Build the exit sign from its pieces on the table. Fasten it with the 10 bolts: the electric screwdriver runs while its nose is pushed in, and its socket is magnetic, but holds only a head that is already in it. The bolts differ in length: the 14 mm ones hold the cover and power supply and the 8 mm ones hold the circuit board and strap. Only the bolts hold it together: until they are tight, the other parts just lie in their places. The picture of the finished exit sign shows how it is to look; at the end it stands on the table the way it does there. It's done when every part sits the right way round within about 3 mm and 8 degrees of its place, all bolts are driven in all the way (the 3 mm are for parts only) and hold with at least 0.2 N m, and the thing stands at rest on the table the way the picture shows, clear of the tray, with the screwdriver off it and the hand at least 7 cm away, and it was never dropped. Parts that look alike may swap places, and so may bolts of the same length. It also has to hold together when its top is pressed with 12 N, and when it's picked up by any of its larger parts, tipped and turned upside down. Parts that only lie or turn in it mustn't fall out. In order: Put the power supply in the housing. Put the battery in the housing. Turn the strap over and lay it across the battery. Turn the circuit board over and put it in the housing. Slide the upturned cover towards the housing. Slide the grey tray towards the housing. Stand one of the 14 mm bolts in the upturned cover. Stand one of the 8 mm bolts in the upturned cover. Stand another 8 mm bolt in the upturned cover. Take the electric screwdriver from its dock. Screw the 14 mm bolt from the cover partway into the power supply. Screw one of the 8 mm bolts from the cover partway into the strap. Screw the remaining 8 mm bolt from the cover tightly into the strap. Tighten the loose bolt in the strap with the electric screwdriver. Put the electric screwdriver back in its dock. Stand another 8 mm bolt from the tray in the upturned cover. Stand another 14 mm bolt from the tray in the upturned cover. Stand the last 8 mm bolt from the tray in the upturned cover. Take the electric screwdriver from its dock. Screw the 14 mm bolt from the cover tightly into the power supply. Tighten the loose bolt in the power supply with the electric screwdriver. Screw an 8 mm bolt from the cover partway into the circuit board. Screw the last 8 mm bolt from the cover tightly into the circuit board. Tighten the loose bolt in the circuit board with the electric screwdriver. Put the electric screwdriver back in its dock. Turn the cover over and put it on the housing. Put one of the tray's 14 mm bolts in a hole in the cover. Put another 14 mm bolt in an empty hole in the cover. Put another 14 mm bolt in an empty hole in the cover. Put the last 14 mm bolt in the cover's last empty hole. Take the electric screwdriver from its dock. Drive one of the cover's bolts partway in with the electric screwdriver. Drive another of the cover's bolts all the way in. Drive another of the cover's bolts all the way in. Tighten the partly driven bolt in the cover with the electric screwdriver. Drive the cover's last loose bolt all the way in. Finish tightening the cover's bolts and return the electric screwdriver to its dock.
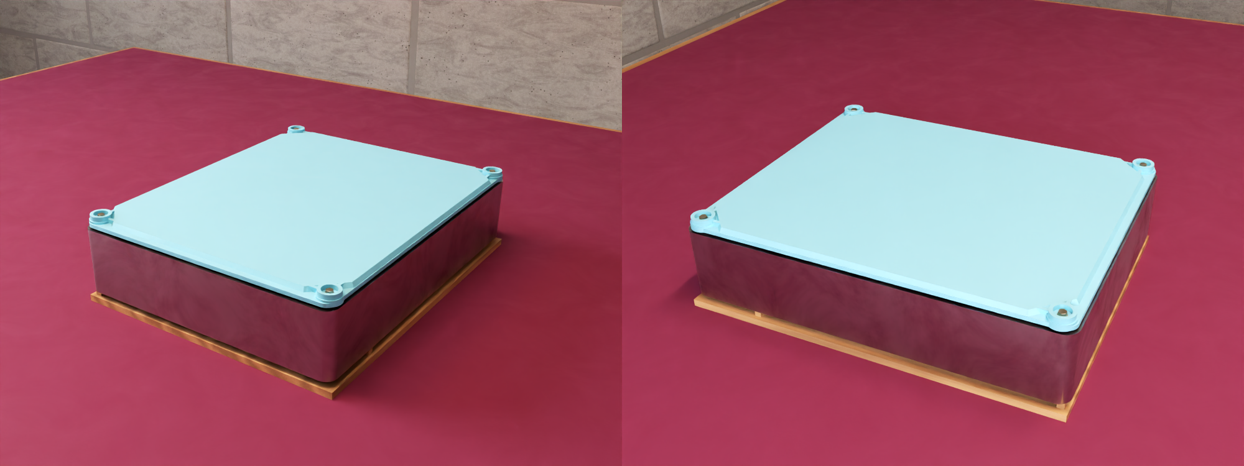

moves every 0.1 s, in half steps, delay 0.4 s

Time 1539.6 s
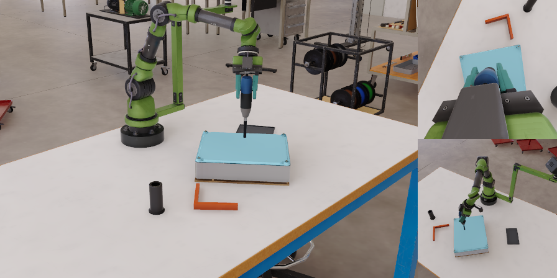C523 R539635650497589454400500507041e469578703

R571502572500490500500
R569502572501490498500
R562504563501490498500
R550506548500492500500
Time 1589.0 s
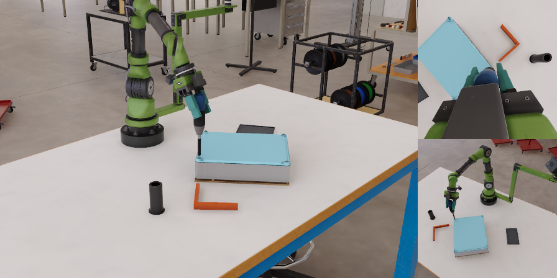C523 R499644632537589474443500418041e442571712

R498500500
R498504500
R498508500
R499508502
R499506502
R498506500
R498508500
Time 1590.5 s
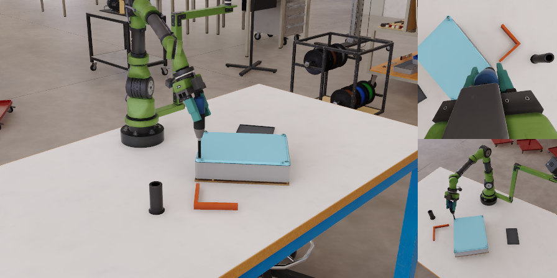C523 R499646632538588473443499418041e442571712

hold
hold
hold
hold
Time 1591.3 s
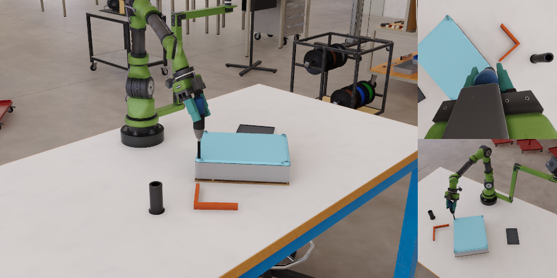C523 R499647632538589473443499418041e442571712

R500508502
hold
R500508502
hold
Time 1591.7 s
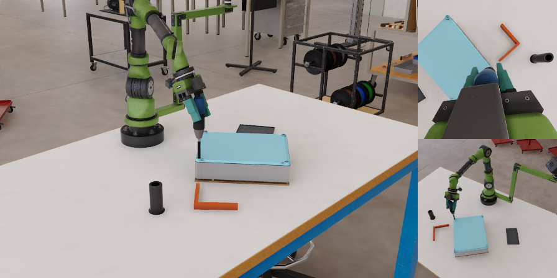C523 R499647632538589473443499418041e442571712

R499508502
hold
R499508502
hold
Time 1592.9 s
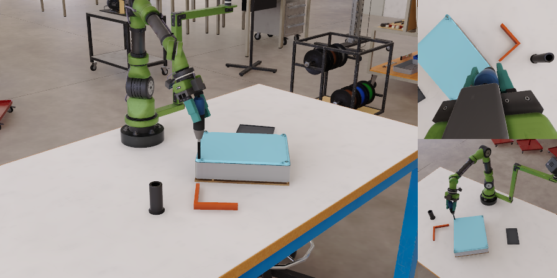C523 R499647632538589473443499418041e442571712

hold
hold
hold
hold
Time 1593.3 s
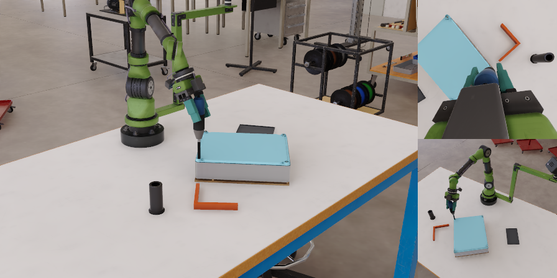C523 R499647632538589473443499418041e441571712

hold
hold
hold
hold
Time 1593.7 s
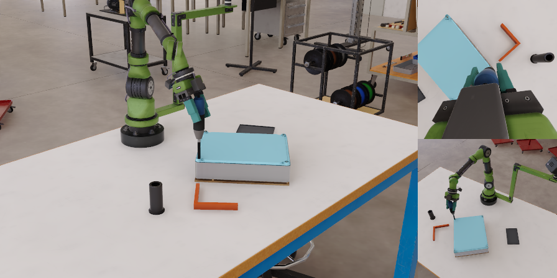C523 R499647632538589473443499418041e442571712

hold
hold
hold
hold
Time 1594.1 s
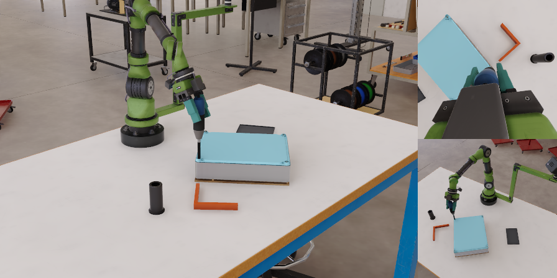C523 R499647632538589473443499418041e441571712

hold
hold
hold
R500506502
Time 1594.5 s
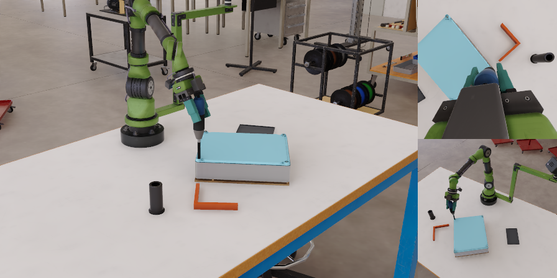C523 R499647632538589473443499418041e441571712

R500508502
hold
hold
hold
hold
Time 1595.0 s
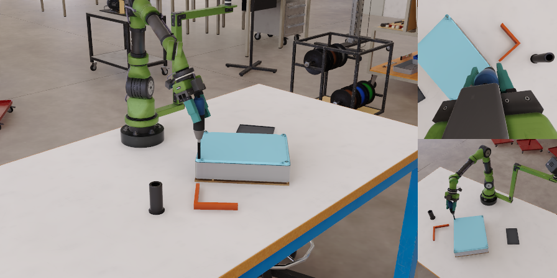C523 R499648632537589473443499418041e441571711

hold
hold
R500508502
hold
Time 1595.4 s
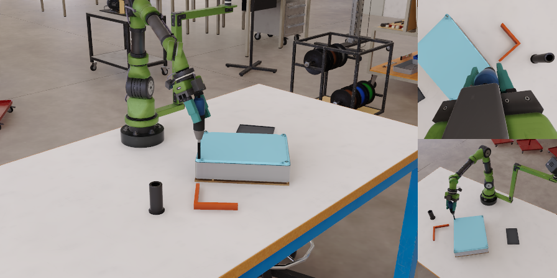C523 R499648632537589473444499417041e441571711

hold
R499506502
hold
hold
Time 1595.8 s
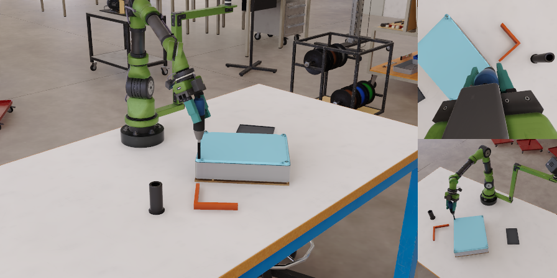C523 R499648632537589473443499418041e441571711

hold
hold
hold
hold
hold
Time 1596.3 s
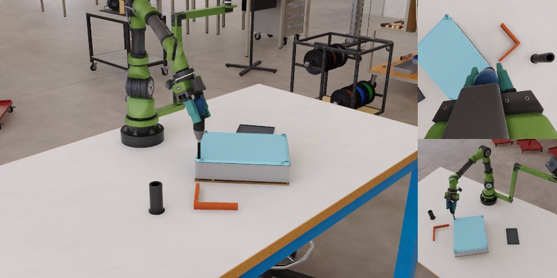C523 R499648632537589473443499418041e441571711

hold
hold
hold
hold
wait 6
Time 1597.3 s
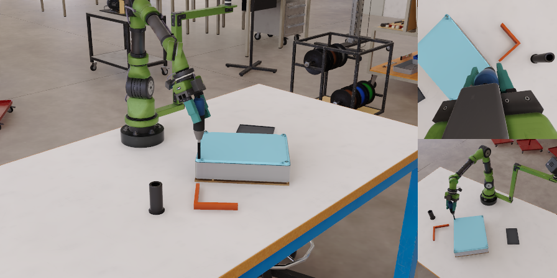C523 R499648632537589473443499418041e441571711

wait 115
R500504502
R500498500
R500490500
R500482502
R500468502
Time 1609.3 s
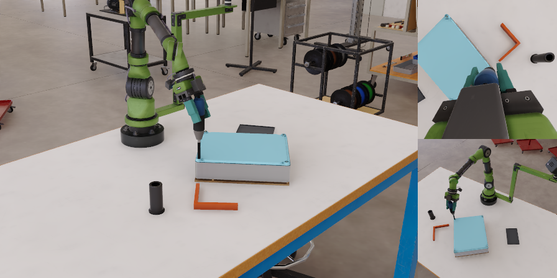C523 R499648632537589473443499418041e441571711

R500456498
R499448496
R500442498
R500444498
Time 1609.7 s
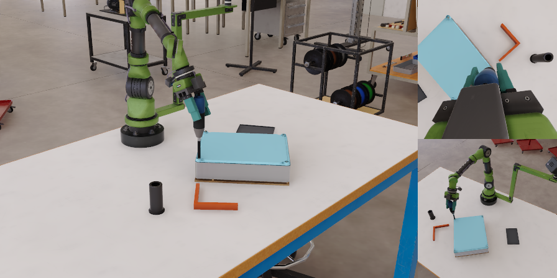C523 R499644632537589474443500418041e442571712

R500456500
R500472500
R500486500
hold
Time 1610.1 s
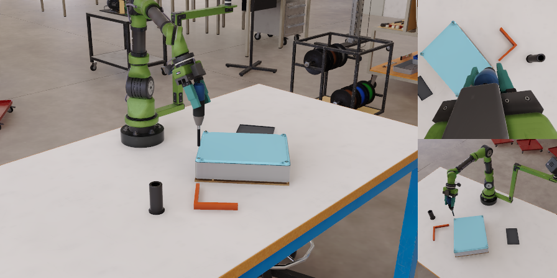C523 R499633632537589474443500418041e442571715

hold
hold
hold
hold
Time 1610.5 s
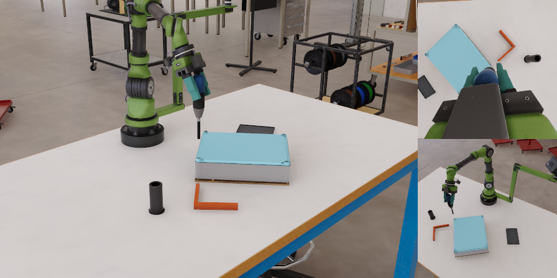C523 R499629632537589474443500418041e443571716

R501498506500502500500
R505500513500506500500
R512502524500510500500
R516502533500514500500
R518504541500518500500
R517504545500520500500e504502544
R516504550500524500500
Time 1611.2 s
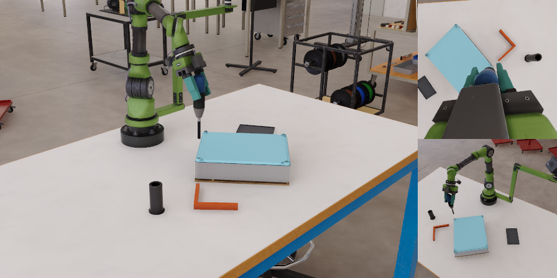C523 R500629633536589473441500420041e443570719

R514502552500526500500e497504546
R511502553500530500500e491506541
R509500553500532500500e488506538
R505498554500534500500e488506536
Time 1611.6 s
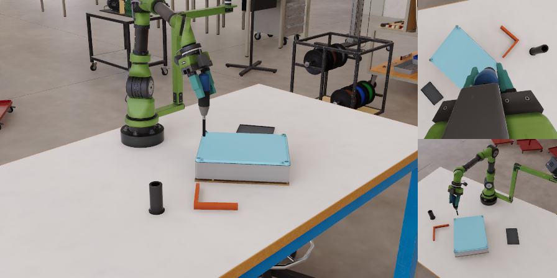C523 R503631642532589468430500429041e445571729

R502496553502536500500e487506530
R500496553502538500500e485504522
R498494554500540500500e481504515
R494492553500542500500e481502507
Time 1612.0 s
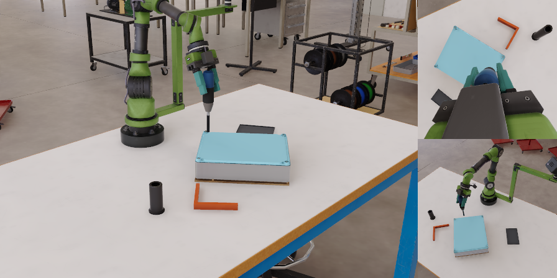C523 R506631654524589461416499446041e443572737

R490490554500546500500e483500498
R490488554500548500500e485498489
R488486552502548500500e488496482
R485484549502548500500e491494478
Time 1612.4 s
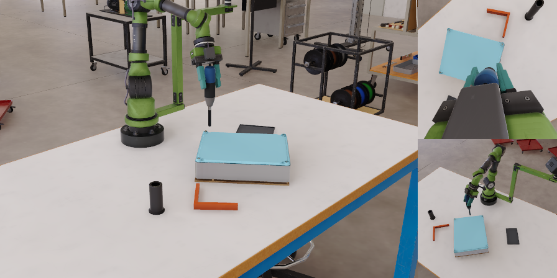C523 R506631666512589456404500473041e439573741

R484482545500544500500e494494475
R487484538500538500500
R487486532500532500500e500496482
R490488525500528500500
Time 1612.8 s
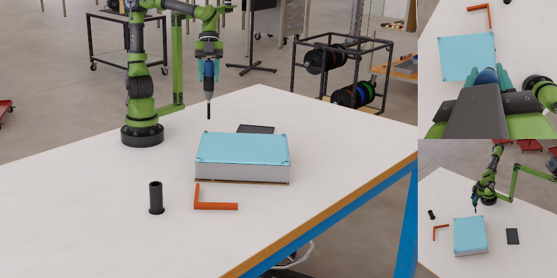C523 R503628677496589455400500508041e436572738

R493490520502520500500
R495492514502512500500e502498489
R498496507500506500500
hold
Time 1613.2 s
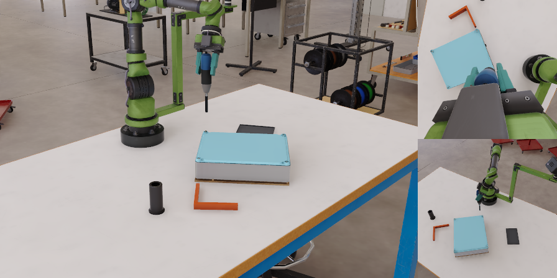C523 R500625685484589457406500534041e435572735

hold
hold
hold
hold
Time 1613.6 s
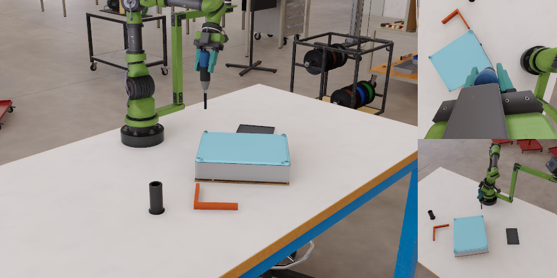C523 R499624687481589459409500542041e435571733

hold
R500502500
R500516500
R500534500
R502554500
R502562500
R500550502
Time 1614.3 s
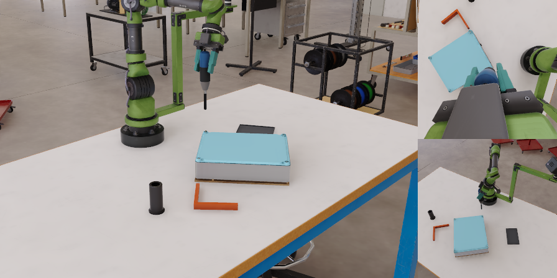C523 R499626687481589459409500542041e435571733

R502530501
R502512501
R500502500
hold
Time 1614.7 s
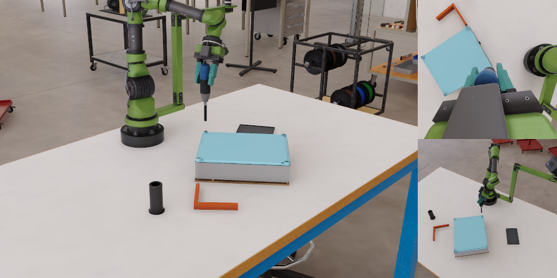C523 R499638687481589458409500542041e437571731

hold
hold
hold
hold
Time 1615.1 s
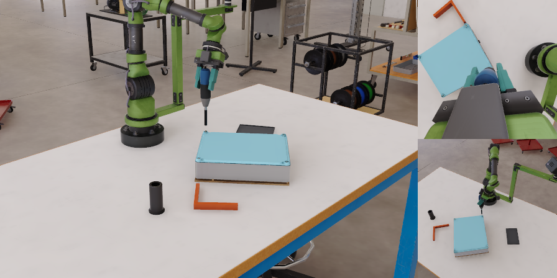C523 R499640687481589459409500542041e437571731

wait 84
R500504502
R501512504
R501516504
R503516503
hold
hold
R500498500
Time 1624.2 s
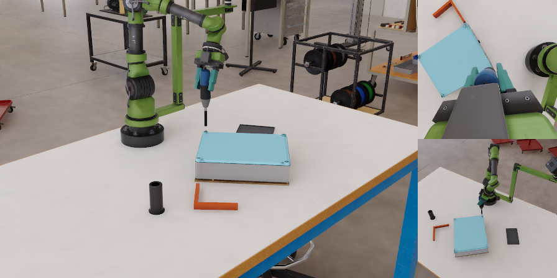C523 R499642688481589459409500542041e438571730

hold
hold
hold
hold
R500500500
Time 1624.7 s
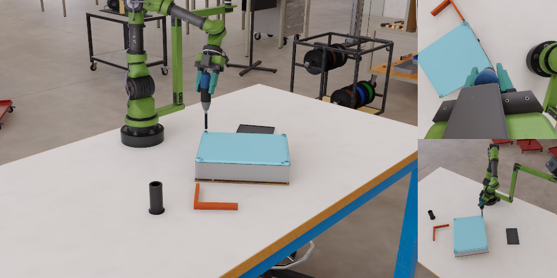C523 R500643688481589459409500542041e438571730

R498506500
R496508501
R497508503
R499506502
R500506502
R500508502
R500508500
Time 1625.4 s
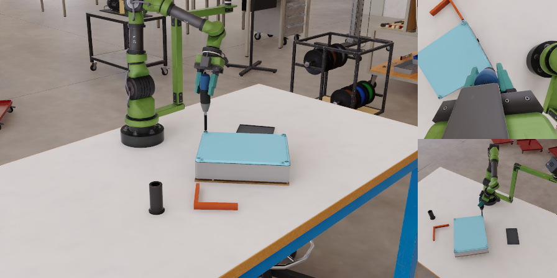C523 R499645688481589459409500542041e438571730

R500508500
hold
hold
hold
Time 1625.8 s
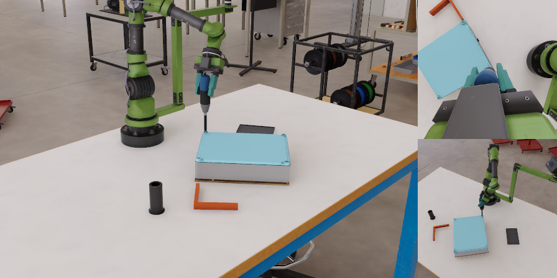C523 R499646688481589458409500542041e438571729

hold
hold
hold
hold
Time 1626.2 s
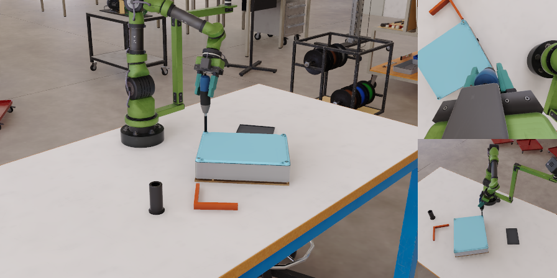C523 R499646688481589458409500542041e438571729

hold
hold
hold
hold
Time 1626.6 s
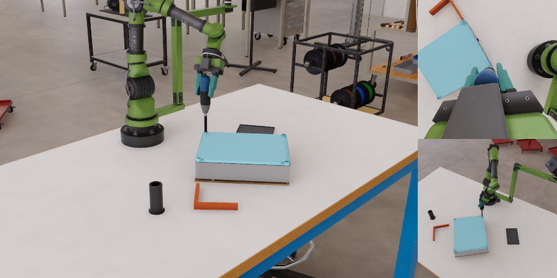C523 R499646688481589458409500542041e438571729

hold
hold
R498506500
hold
R500506502
R500506502
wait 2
R498506500
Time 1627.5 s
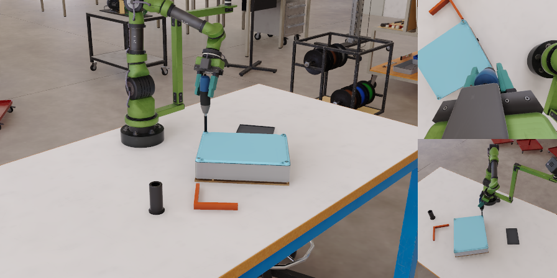C523 R499646688481589458409500542041e438571729

hold
hold
hold
R499506502
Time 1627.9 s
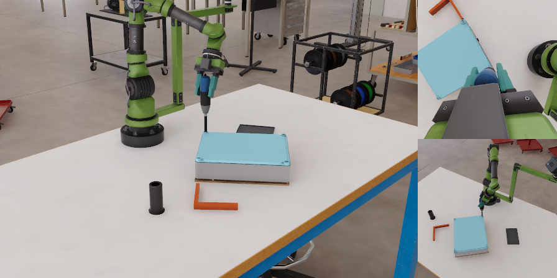C523 R499647688481589458409500542041e438571729

hold
hold
hold
hold
